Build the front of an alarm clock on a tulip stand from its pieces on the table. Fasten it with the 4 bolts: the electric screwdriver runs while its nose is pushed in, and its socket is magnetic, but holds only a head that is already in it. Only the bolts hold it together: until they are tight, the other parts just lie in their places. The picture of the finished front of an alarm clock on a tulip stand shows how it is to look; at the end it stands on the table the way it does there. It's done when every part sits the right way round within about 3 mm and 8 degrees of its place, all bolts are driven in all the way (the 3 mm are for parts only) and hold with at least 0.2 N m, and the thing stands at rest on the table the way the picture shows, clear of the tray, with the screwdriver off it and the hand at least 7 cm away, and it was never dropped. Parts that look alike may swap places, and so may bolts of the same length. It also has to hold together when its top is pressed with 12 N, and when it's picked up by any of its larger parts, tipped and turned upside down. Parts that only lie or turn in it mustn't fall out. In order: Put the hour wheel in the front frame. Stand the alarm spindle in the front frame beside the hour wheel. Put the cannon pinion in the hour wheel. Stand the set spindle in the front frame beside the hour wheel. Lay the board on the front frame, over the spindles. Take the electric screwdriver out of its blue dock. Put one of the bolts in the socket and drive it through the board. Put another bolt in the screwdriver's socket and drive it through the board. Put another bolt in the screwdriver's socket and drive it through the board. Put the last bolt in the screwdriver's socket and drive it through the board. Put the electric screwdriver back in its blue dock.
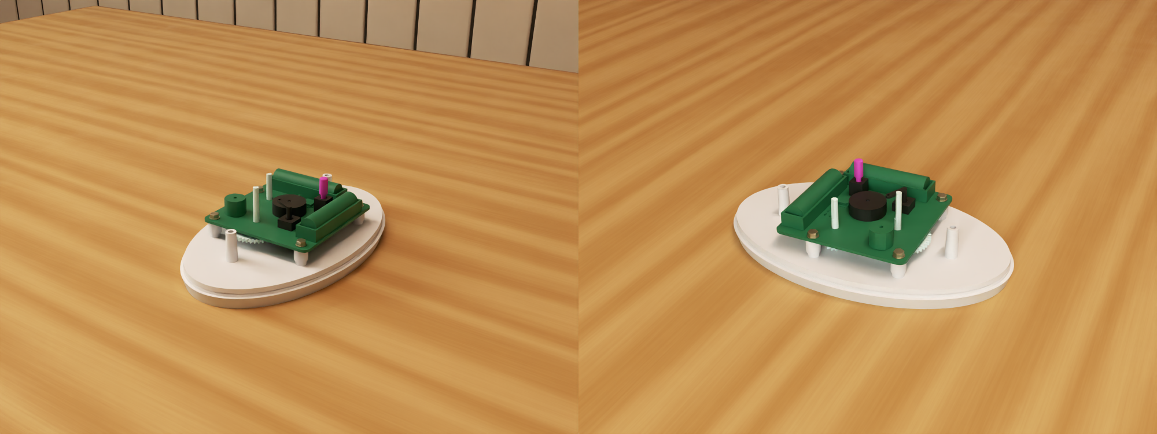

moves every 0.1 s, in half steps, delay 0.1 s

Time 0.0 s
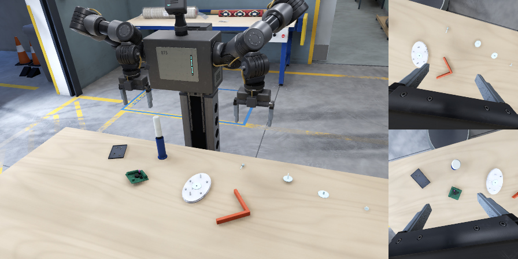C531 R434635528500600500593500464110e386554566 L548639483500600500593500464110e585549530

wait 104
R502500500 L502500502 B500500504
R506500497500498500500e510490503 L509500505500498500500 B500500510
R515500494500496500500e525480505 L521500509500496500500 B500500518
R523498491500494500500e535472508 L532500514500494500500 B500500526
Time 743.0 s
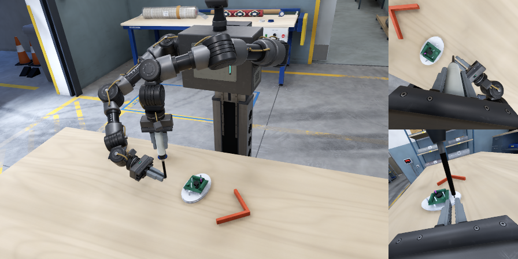C531 R458695482587526458456500410010e393637569 L461655477500600500400500504030e522573493

R544500564508500517500 L564508464500524500500
R561504559510498520500 L577516467500528500500
R576506539511498522500 L581520479500528500500
R583506515512500526491 L584520490500530500500
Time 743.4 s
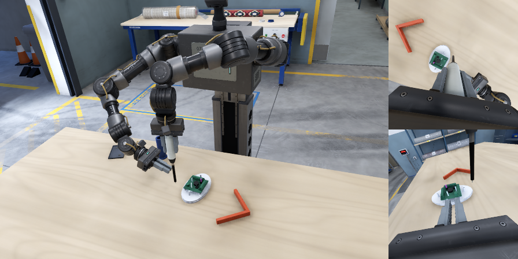C531 R468696494583539460457500410010e389632571 L475658470500600500402500521030e535570483

R583506488512500526500e533474432 L582522503500528500500
R577506467511498522500 L574524511500524500500
R565508449510498518500 L556526513502518500500
R552512446509500514500 L537528511502512500500
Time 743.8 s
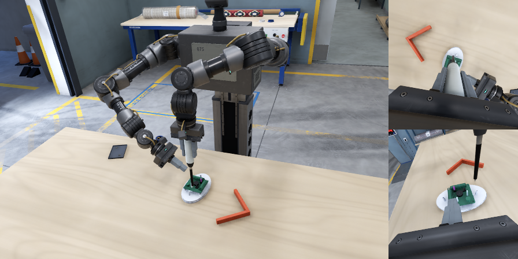C531 R484698490575555464457500410000e398628556 L491663470500600499408500539030e549570476

R532516458504500511500 L516528507e509510492
R519518475502500508500 L505524505
R508516490 L500514502
R504510499 L500506502
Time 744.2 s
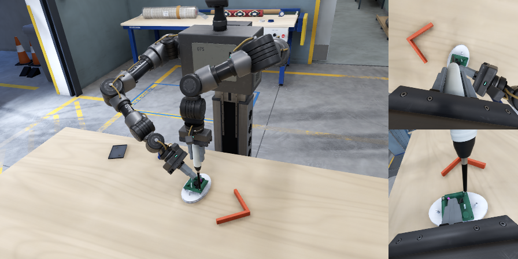C531 R491701483571562466457500410000e405628549 L494668472500600500409500542030e550573475

hold
hold
hold
hold
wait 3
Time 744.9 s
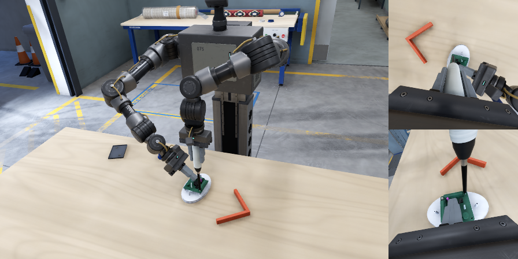C531 R491702483571562466457500410000e405628549 L494669472500600500409500542030e550573475

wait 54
R500500500
R500506500 L498498500
R500512500502502500500 L498500498
R500514502
R500510500 L500502500
R500510500
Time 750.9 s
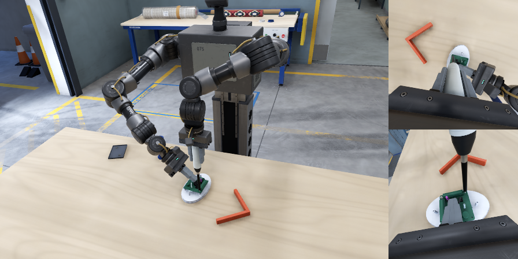C531 R491704483571562466456501410000e406630549 L494669471500600500409500542030e550573475

R500508500 L500502500
R500506502
R500506502 L500502500
hold
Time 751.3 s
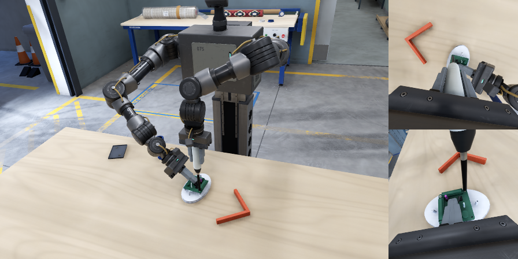C531 R491705482571562466456501410000e406630549 L494670471500600500409500542030e550574475

L500502500
hold
L500500500
L500500500
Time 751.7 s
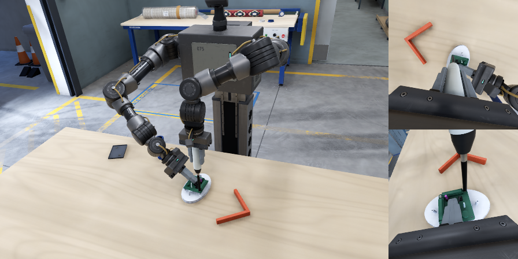C531 R491705483571561466456500410000e406631549 L494671471500600500409500542030e550574475

hold
L500500500
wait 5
L500500500
L500504500
L500508500
